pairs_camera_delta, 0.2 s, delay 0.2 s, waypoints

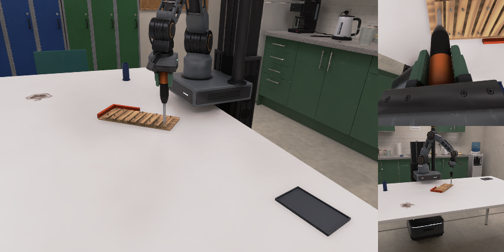R -90 -162 1043, -1 84 54, -99 -8 10, 33. Base. Camera 469, 3 -91 -41

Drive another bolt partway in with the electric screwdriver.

position x=-10 y=-1 z=+1 rotation rx=-0.7 ry=+1.4 rz=-3.2 grip=-33 | base forward=+0 left=+0 turn_left=+0.0
